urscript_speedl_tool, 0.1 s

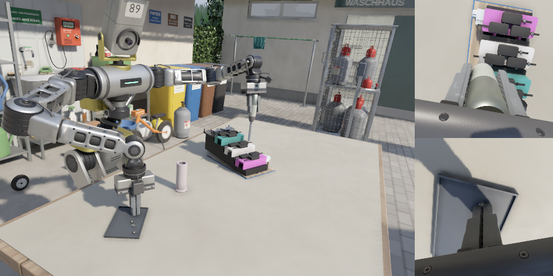R -190 511 760, 2 100 -4, 87 0 49, 2. L 227 275 1246, 9 98 -15, -86 0 -52, 34. Base. Camera 526, 2 32 95, 100 -7 0

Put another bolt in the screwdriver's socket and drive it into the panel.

speedl(in_tool([0.006, 0.020, -0.050, -0.06, 0.07, 0.09]), a=5) # right
rq_move(255) # right
speedl(in_tool([0.004, 0.000, -0.020, 0.00, 0.00, 0.00]), a=5) # left
rq_move(200) # left
set_base([0.000, 0.000, 0.00])
